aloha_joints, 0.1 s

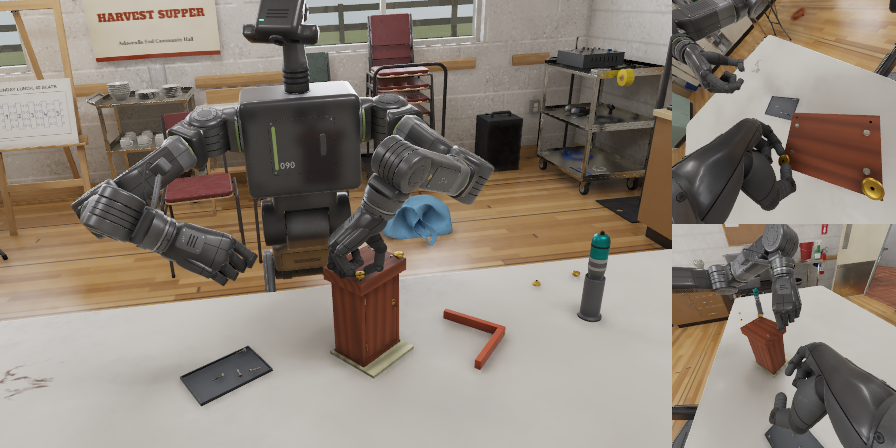R joints 74 40 -51 73 117 -91 -12, 490 -158 231, -56 32 -76, 50 86 0, 15, tips 17 26 106, 17 69 107, 6 43 74, -10 40 66, -22 39 59. L joints 82 18 -57 70 90 -96 -51, 533 57 199, 2 18 -98, 18 97 18, 6, tips 18 -33 106, 18 -61 108, 6 -46 63, -10 -43 56, -22 -42 51. Torso joints 248. Base. Camera 1331 -71 654, -91 10 -40, 13 99 -5
[1.427, 0.309, -0.997, 1.221, 1.568, -1.680, -0.883, 0.06, 0.018, -0.033, 0.106, 0.018, -0.061, 0.108, 0.006, -0.046, 0.063, -0.010, -0.043, 0.056, -0.022, -0.042, 0.051, 1.287, 0.691, -0.890, 1.282, 2.034, -1.581, -0.217, 0.16, 0.017, 0.026, 0.106, 0.017, 0.069, 0.107, 0.006, 0.043, 0.074, -0.010, 0.040, 0.066, -0.022, 0.039, 0.059, 0.248, 0.000, 0.000, 0.000]

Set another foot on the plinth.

[1.432, 0.290, -0.999, 1.175, 1.584, -1.704, -0.890, 0.00, 0.018, -0.039, 0.103, 0.019, -0.057, 0.106, 0.006, -0.046, 0.063, -0.010, -0.043, 0.056, -0.022, -0.042, 0.051, 1.287, 0.691, -0.890, 1.283, 2.034, -1.580, -0.216, 0.17, 0.017, 0.025, 0.106, 0.017, 0.069, 0.107, 0.006, 0.043, 0.074, -0.010, 0.040, 0.066, -0.021, 0.039, 0.059, 0.248, 0.000, 0.000, 0.000]
